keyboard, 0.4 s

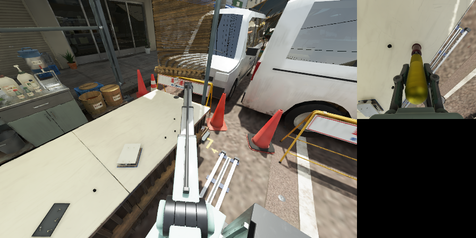R 86 677 1038, 0 100 0, 99 0 -12, 35. Base. Head -54 39. Camera 871, 0 63 78, 100 0 0

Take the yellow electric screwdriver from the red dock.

> a1 r55 s1 x35
